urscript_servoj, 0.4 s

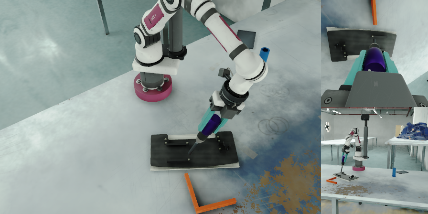R joints -48 35 78 -45 94 10, 332 266 207, 8 -33 -94, 23 -91 34, 37. Camera 812 264 857, -63 -18 -76, -21 97 -6
servoj([-0.8388, 0.6133, 1.3618, -0.7930, 1.6458, 0.1827])
rq_move(138)

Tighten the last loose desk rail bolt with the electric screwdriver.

servoj([-0.6891, 0.3426, 1.7020, -0.5083, 1.3796, 0.0826])
rq_move(255)
